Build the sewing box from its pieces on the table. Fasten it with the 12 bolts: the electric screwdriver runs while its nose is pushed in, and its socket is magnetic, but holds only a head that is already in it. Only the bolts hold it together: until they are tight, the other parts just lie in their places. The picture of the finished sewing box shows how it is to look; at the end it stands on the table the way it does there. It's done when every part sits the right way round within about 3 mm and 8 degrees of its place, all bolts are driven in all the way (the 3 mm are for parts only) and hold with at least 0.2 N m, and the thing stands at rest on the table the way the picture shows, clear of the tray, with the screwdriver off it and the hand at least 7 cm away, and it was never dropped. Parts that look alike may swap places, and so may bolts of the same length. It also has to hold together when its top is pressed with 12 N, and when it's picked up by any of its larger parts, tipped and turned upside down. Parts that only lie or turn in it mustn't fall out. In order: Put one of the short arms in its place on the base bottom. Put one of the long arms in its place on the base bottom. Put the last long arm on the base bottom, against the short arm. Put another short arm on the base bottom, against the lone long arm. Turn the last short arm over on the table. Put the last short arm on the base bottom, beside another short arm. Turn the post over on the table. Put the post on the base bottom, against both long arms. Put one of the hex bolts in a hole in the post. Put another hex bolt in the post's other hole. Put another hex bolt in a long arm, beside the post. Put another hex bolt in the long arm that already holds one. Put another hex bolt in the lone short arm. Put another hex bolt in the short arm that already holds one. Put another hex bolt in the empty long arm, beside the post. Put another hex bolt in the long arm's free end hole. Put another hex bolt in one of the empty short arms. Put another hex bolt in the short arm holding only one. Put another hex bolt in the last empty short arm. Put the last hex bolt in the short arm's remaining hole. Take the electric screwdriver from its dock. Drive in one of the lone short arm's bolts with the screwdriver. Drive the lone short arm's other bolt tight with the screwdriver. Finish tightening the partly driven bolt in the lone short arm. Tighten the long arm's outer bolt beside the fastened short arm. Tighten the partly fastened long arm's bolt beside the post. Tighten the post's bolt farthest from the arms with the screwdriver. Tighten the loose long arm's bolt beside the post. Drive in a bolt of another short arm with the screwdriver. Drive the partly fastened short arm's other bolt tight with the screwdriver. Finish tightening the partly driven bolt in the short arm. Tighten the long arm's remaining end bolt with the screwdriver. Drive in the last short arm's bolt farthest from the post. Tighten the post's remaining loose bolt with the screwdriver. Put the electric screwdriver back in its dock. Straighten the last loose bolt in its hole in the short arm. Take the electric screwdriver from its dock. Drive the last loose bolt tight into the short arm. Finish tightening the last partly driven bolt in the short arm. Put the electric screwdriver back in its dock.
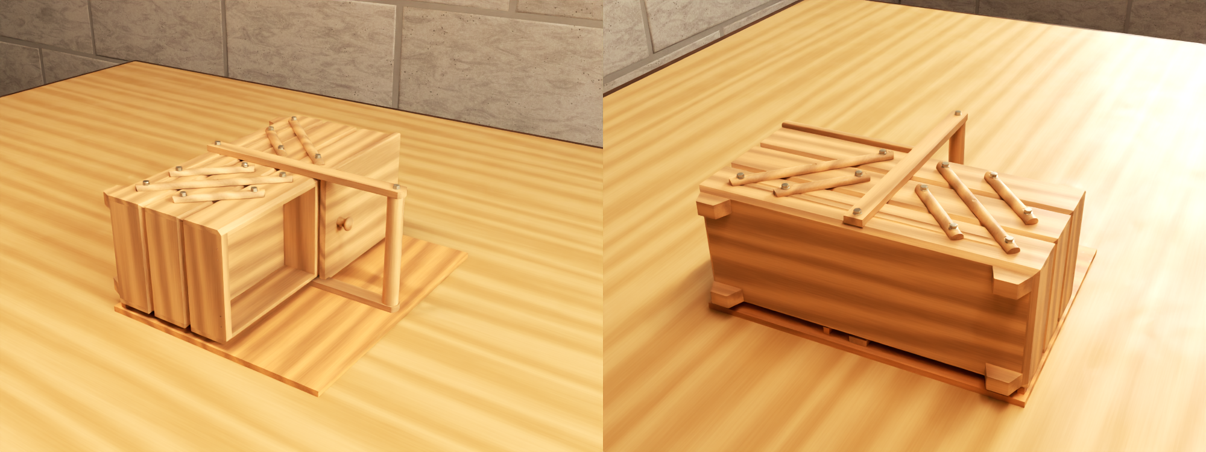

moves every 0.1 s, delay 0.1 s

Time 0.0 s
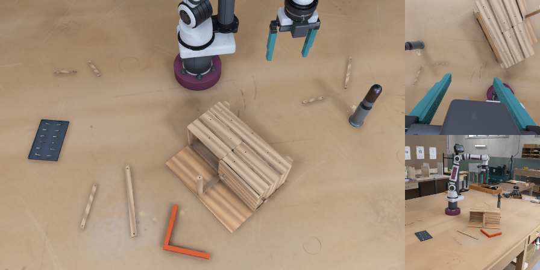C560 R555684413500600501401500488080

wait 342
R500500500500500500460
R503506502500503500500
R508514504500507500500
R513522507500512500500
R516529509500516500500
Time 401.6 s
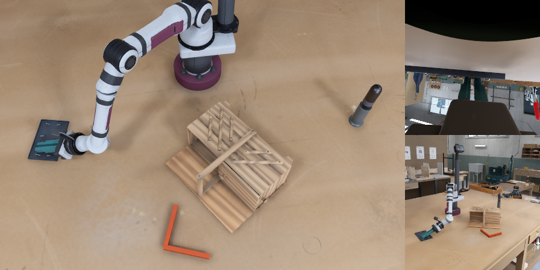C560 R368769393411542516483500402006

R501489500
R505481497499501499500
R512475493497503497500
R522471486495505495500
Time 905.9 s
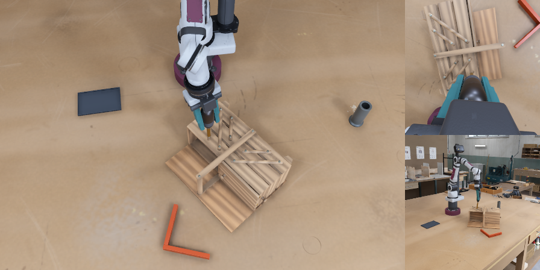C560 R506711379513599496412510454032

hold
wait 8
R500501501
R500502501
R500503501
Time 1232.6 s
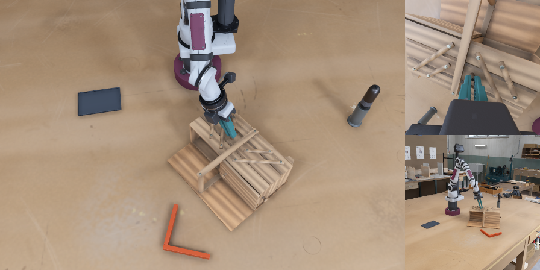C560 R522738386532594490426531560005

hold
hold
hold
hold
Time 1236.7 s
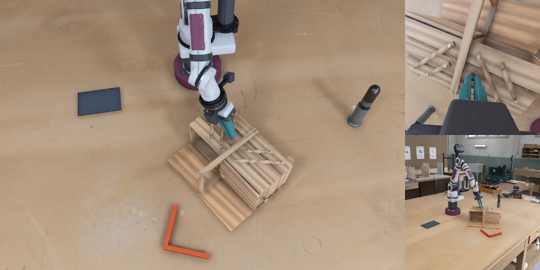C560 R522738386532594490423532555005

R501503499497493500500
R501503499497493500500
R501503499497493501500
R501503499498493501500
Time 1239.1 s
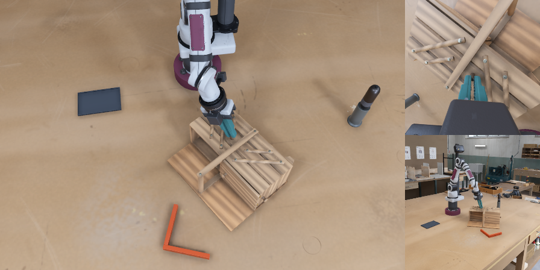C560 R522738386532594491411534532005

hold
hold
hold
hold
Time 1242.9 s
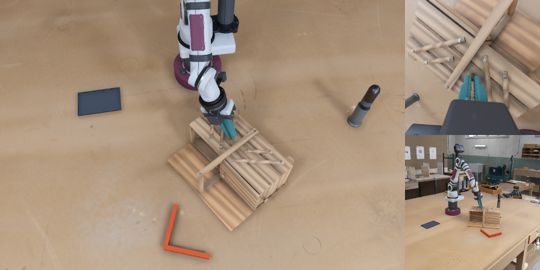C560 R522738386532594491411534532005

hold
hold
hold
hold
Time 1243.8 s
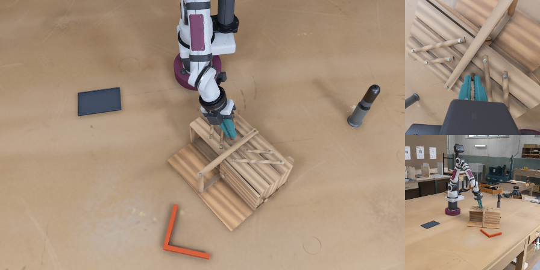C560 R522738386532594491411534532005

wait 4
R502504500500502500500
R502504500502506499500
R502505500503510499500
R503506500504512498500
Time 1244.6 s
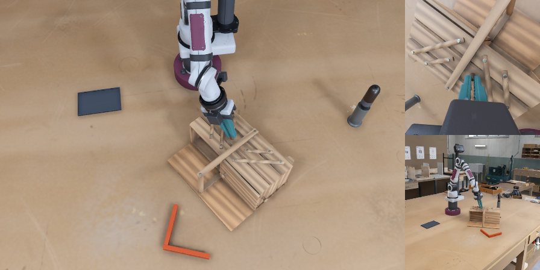C560 R522738386532594490414534538005

R503506500504513498500
R503507500505513498500
R504508500505513499500
R504508500504512500500
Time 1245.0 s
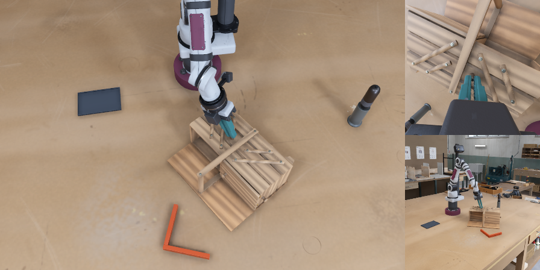C560 R522738386532594490422532553005

R505509500503510500500
R505509500503506500500
R505509500502501501500
R505509500500497502500
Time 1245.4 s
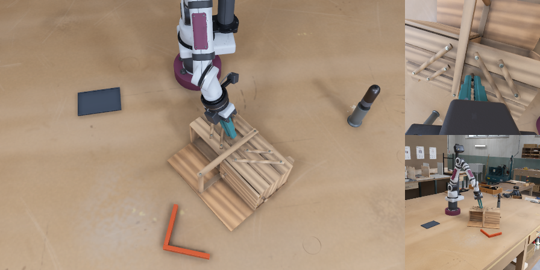C560 R522738386529595491429528565004

R505509500499494501500
R504509500499493501500
R504509500498493500500
R504509500498493500500
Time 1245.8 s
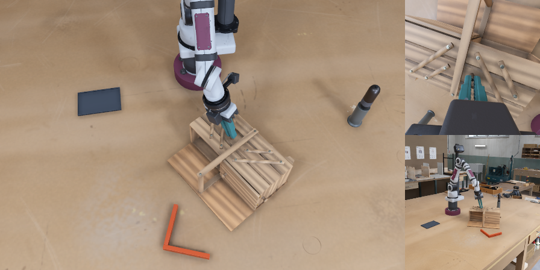C560 R522738386527596492424527559004

R504509499498493500500
R504509499498492500500
R505509499498492500500
R505509499498493500500
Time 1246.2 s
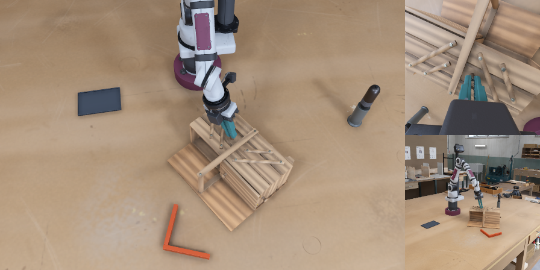C560 R522738386527596492418528550005

R505509499498493500500
R504509500498492500500
R504509500498492500500
R505509500498493500500
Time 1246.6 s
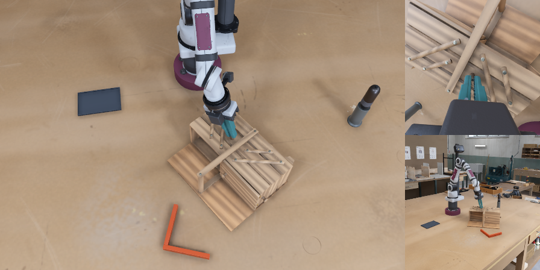C560 R522738386527596492413528541005

R505509499499494500500
hold
R505509499499498499500
hold
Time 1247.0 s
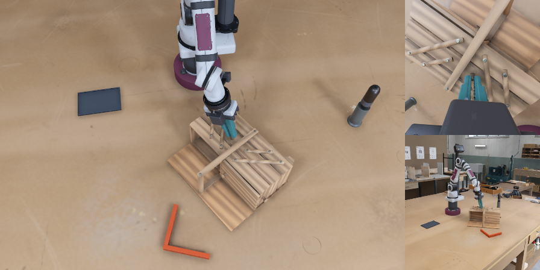C560 R522738386527596492411528535005

hold
hold
hold
hold
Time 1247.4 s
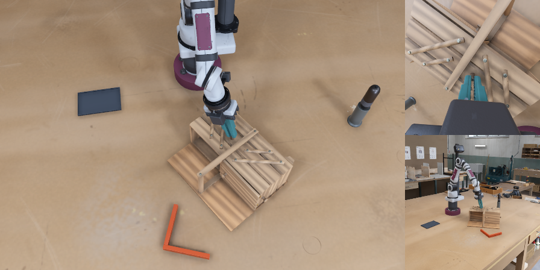C560 R522738386527596492410528534005

R505509499500500499500
hold
hold
hold
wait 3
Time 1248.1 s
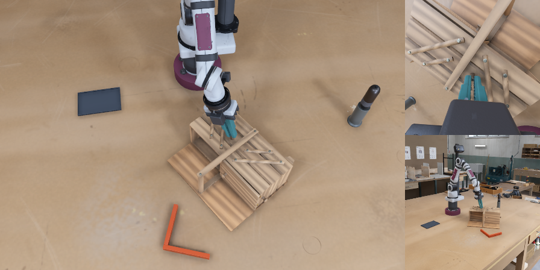C560 R522738386527596492410528534005

hold
hold
hold
hold
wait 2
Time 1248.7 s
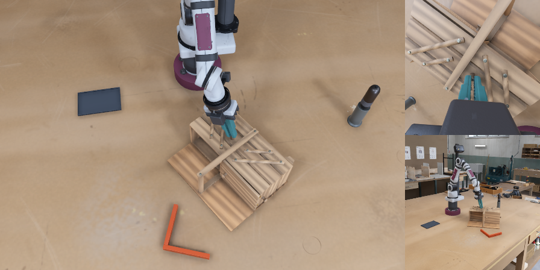C560 R522738386527596492410528534005

hold
hold
hold
hold
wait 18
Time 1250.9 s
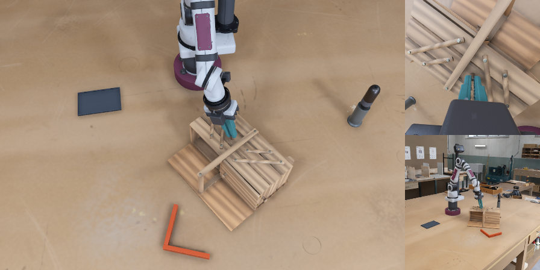C560 R522738386527596492410528534005

hold
hold
hold
hold
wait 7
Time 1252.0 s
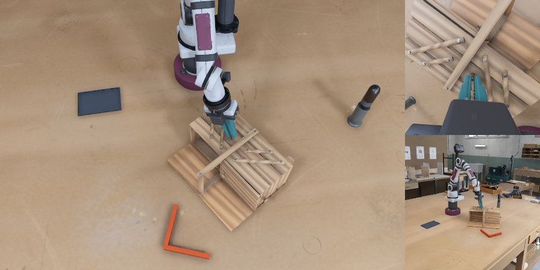C560 R522738386527596492410528534005

hold
hold
hold
hold
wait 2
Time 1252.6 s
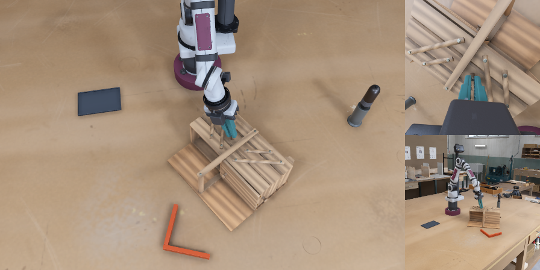C560 R522738386527596492410528534005

hold
hold
hold
hold
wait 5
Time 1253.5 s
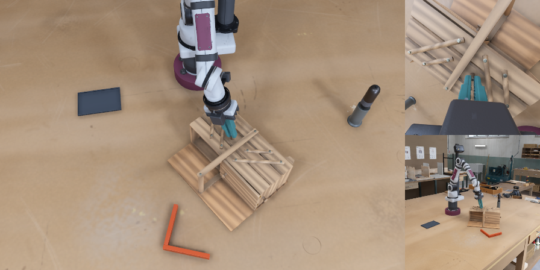C560 R522738386527596492410528534005

R504508500500501499500
R504508499502506499500
R504508499503511498500
R504508499503513498500
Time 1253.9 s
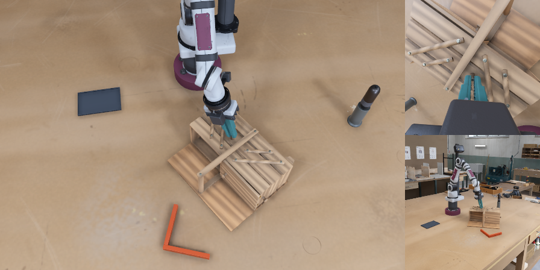C560 R522738386527596492412528540005

R504508500503514498500
R504508500504513499500
R504508500504511500500
R504508500503507502500
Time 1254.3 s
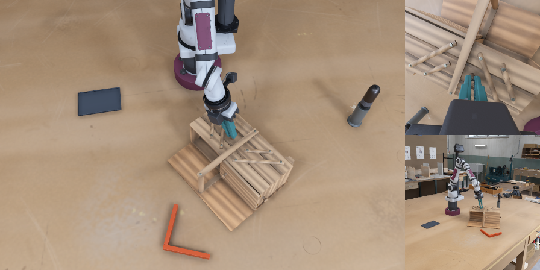C560 R522738386526596492422526557005

R504508499502503503500
R504508499501501503500
R504508499501500503500
R504508499501499503500
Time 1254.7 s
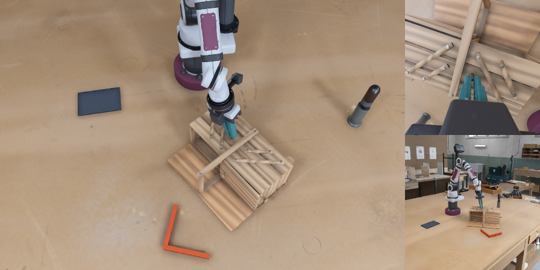C560 R523738386520598493423520561004

R504508499501498503500
R504508499500496503500
R503508500500494502500
R503508500499493500500
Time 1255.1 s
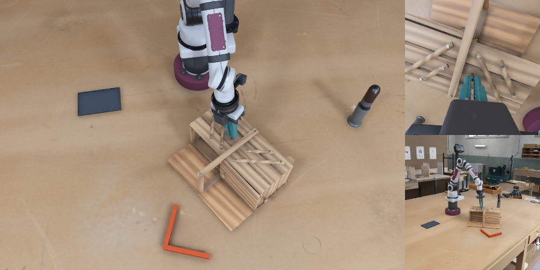C560 R523738386514599496420514558004

R503508500499492500500
R503508500499492500500
R503508500499493500500
hold
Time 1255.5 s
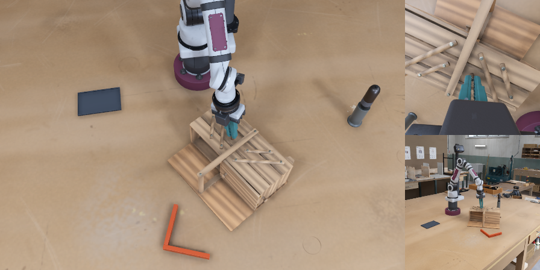C560 R523738386514599496414515549004

R502507500500498500500
R501506500
R500505500
R500504500
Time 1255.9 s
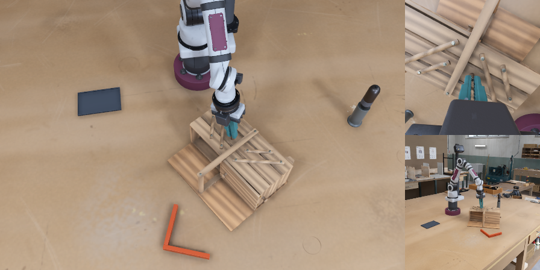C560 R523738386514599496413515547004

R499503500
hold
hold
hold
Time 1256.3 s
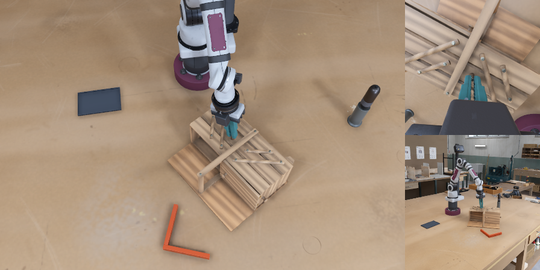C560 R523738386515599496413515546005

hold
hold
hold
hold
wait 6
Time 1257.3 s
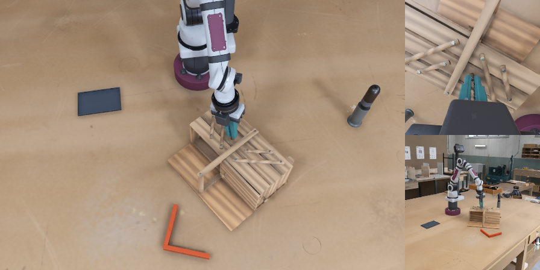C560 R523738386515599496413515546004

hold
hold
hold
hold
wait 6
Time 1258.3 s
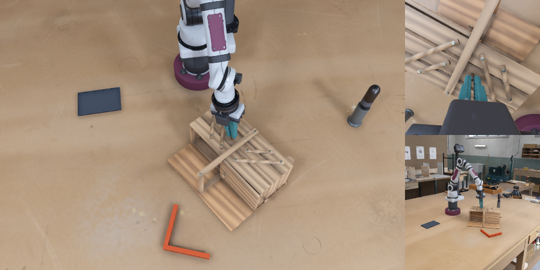C560 R523738386515599496413515546004

hold
hold
hold
hold
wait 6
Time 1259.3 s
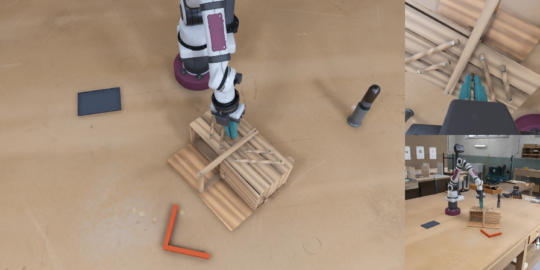C560 R523738386515599496413515546004

hold
hold
hold
hold
hold
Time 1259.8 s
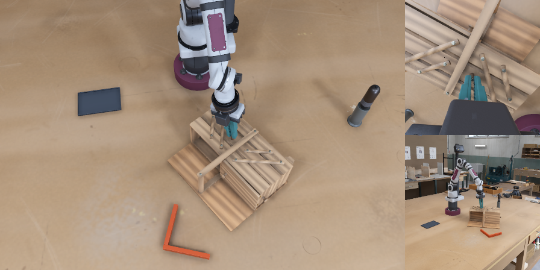C560 R523738386515599496413515546004

hold
hold
hold
hold
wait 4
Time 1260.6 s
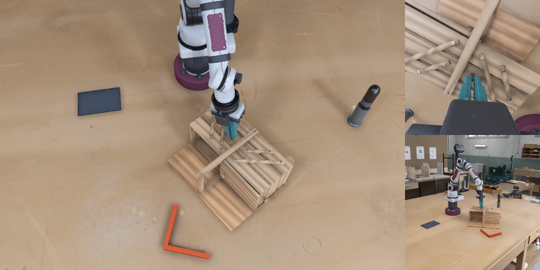C560 R523738386515599496413515546004

hold
hold
hold
hold
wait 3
